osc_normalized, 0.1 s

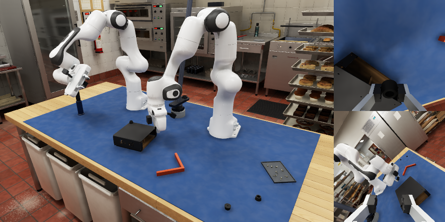R 521 -262 336, 0 100 0, 71 0 -71, 38. L 394 140 107, 1 0 -100, 55 83 1, 23. Camera 1257 891 717, -72 -57 -40, -61 79 -3

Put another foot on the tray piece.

[0.000, 0.000, 0.000, 0.000, 0.000, 0.000, 0.05, -0.076, -0.110, 0.017, 0.005, 0.003, -0.083, 0.58]
